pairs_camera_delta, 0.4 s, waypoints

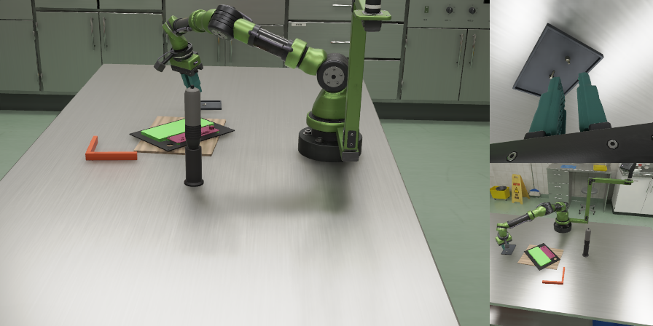R -160 -232 2284, 22 78 59, -73 -27 63, 18. Camera 712, 1 -92 -38

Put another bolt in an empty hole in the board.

position x=-5 y=+16 z=-1 rotation rx=+19.0 ry=+5.8 rz=-16.3 grip=-5
